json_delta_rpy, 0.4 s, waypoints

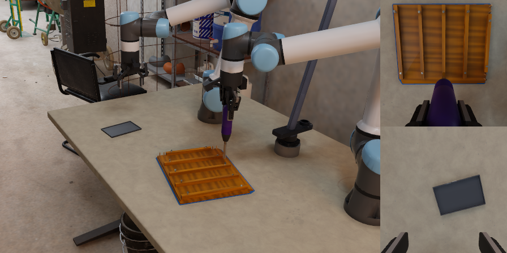R 441 -509 960, 0 0 -100, 99 -17 0, 84. L 314 -13 998, 0 0 -100, -27 -96 1, 36. Camera 1157 989 1547, -51 -75 -43, -83 55 4

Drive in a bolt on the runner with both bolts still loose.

{"right": {"position": {"x": 0.1, "y": 0.0, "z": 0.0}}, "left": {"position": {"x": -5.1, "y": 2.4, "z": -13.5}, "rotation": {"roll": 0.1, "pitch": -0.2, "yaw": 0.0}, "grip": 0.31}}
